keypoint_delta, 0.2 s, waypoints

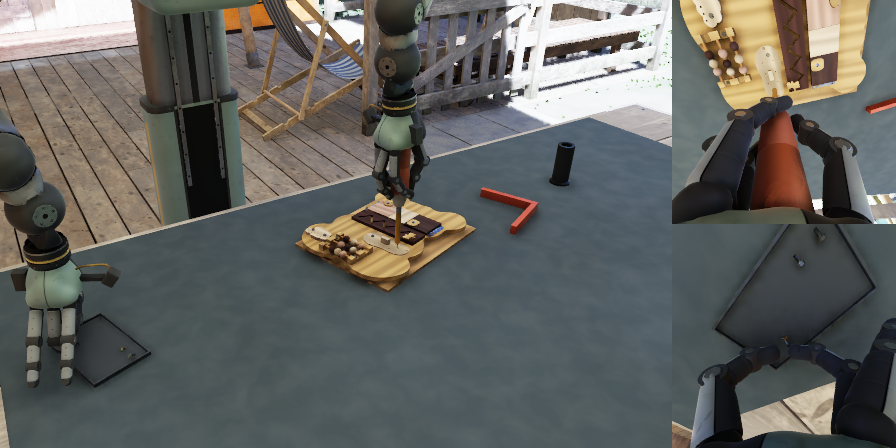R -417 627 732, 0 100 -2, 11 -2 -99, 8, tips 0 -13 129, 23 103 129, 0 12 130, -23 102 129. L 122 490 997, 9 100 3, 85 -10 52, 27, tips 0 15 144, 23 0 146, 0 -30 147, -23 -1 146. Base. Camera 644, 0 50 87, 100 0 0

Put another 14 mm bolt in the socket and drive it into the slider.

R500500500500500496499500505t500500500i500500500m500500501r500499501 L500499500487501492512498508t500483492i500499500m500527491r500500500 B500500500
